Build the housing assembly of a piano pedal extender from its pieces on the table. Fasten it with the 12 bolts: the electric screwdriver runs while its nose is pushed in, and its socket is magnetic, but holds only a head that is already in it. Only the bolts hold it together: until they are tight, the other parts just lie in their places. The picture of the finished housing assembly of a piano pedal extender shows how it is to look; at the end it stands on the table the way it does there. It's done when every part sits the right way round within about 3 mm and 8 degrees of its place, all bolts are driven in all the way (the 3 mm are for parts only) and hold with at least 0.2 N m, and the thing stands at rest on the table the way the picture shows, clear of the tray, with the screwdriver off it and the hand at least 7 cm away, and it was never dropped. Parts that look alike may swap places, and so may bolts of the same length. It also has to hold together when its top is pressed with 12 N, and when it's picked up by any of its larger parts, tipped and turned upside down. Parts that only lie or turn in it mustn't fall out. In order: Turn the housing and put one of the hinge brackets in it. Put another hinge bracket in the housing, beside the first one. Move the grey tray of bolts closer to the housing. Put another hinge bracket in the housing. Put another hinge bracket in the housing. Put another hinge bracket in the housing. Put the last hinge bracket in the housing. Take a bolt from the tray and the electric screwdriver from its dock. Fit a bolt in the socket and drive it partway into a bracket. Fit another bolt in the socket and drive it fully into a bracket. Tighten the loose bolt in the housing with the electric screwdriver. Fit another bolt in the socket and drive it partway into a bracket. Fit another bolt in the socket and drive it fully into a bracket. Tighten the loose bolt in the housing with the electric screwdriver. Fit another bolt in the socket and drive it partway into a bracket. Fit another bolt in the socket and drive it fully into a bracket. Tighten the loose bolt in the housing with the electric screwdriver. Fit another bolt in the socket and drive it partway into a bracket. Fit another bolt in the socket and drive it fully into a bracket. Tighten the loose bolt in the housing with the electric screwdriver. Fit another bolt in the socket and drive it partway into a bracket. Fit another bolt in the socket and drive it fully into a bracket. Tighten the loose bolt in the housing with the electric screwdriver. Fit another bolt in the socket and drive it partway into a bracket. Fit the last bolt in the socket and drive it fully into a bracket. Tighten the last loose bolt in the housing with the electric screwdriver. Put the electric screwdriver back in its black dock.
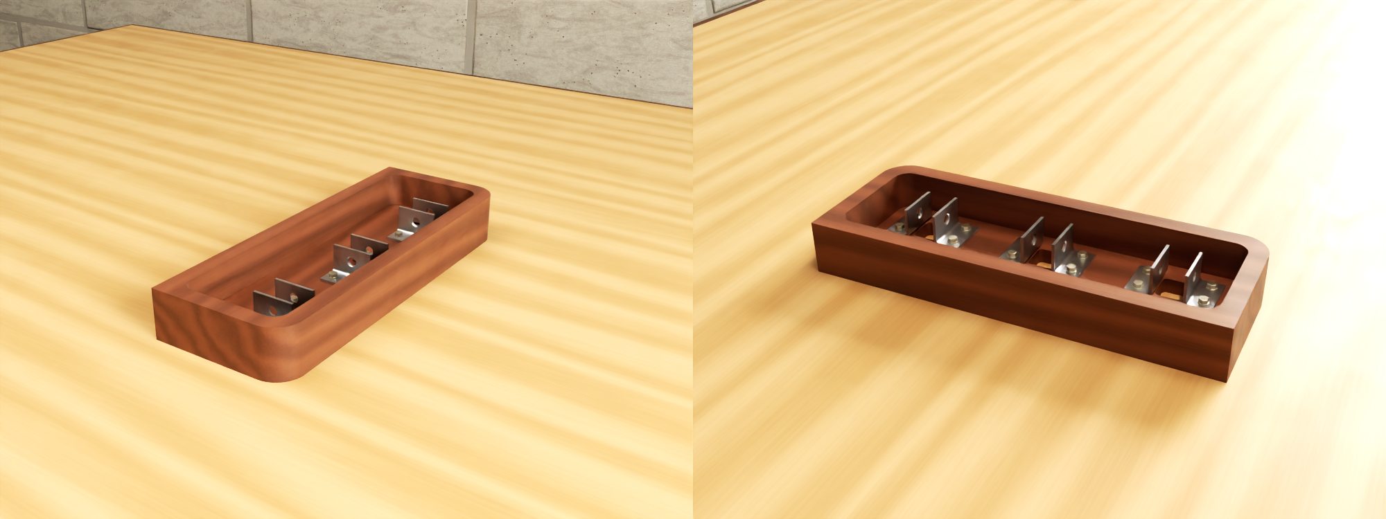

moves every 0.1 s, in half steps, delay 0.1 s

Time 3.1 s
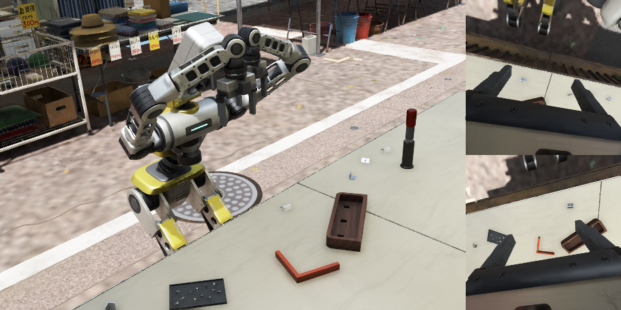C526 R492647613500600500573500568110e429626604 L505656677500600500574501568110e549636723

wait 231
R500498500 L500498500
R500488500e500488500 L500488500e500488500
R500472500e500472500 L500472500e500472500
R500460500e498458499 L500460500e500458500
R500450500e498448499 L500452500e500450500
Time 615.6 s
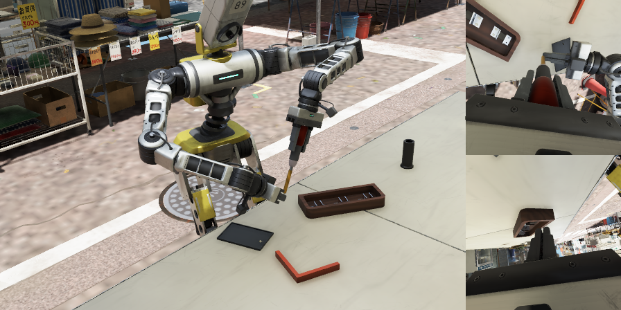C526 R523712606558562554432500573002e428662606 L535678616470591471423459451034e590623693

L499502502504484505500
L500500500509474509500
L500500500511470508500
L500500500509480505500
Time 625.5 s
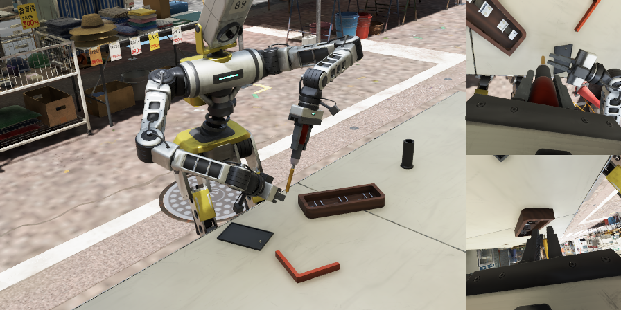C526 R520710603556565551434498575014e425659605 L538676617475594476433465434034e588620691

R467516456487520543495 L537528506524500472500
R464528445482528552500 L536536505524500472500
R460538443476534558500 L529542504521500477500
R457542444470538557500 L520542501516500483500
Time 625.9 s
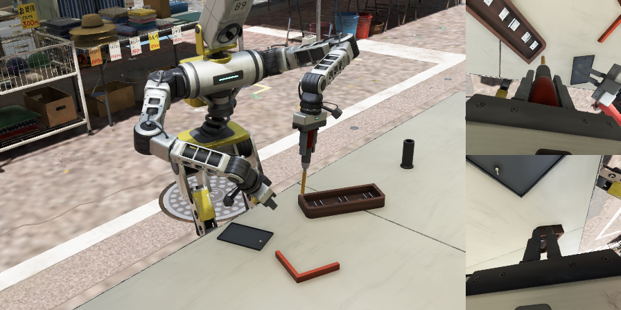C526 R513714594542583537448489584011e427652603 L545682618492599491429488431034e584618686

R456542445469538551500 L511540501508500489500
R461542450472534544500 L502532501
R470542457477528535500 L500524500
R484538471483520525500 L500514500
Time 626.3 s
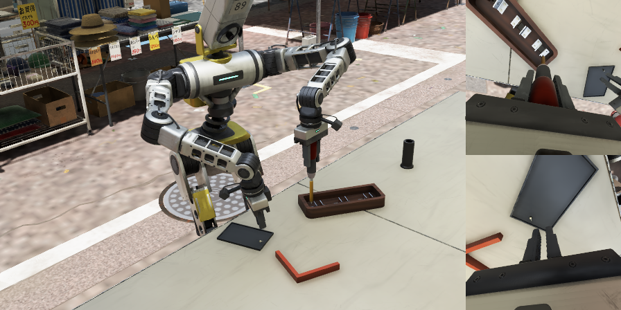C526 R504723582512599510477493597011e434645603 L547691618502600499428500430034e581621681

R490534484488510514500 L500508500
R495528493495504506500
R498522499
R499516502
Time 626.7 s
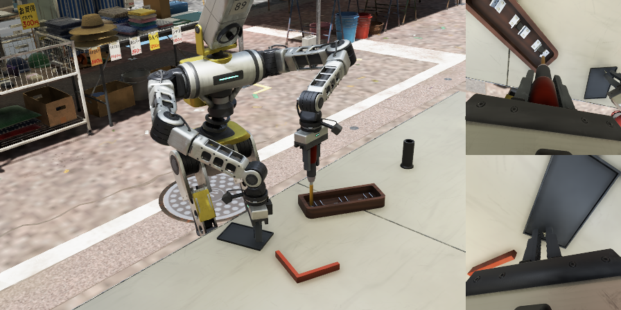C526 R501731577500600500487500599011e441647604 L547694618501600499428500430034e581622681

R499510502
hold
hold
hold
